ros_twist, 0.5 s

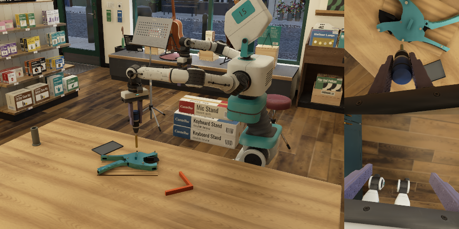R 486 -64 253, 0 0 -100, -1 -100 0, 128. L 463 557 203, 0 -1 -100, 50 86 -1, 35. Base. Camera -399 1856 868, 42 -83 -37, -89 -46 1

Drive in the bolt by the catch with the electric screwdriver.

right_twist: {linear: {x: 0.000, y: 0.000, z: 0.000}, angular: {x: 0.00, y: 0.00, z: 0.00}}
right_gripper: {position: 0.128}
left_twist: {linear: {x: 0.000, y: 0.001, z: 0.001}, angular: {x: 0.01, y: -0.01, z: 0.00}}
left_gripper: {position: 0.025}
cmd_vel: {linear: {x: -0.001, y: 0.000}, angular: {z: 0.000}}
